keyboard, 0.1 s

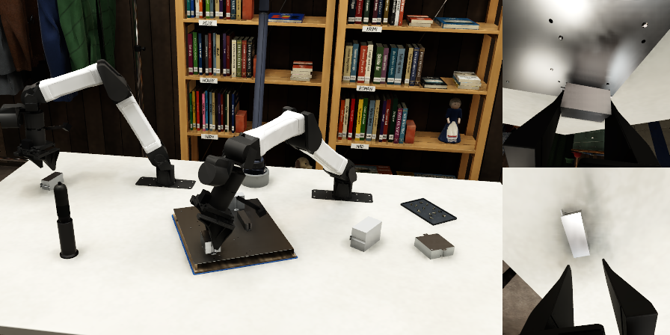R -655 706 1620, -5 100 -5, 94 3 -33, 46. L -83 732 1215, -47 87 -15, 29 -1 -96, 60. Camera 791, 1 40 92, 100 -2 0

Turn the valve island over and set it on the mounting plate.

R> a1 f6 w11 i1 l1 L> x10
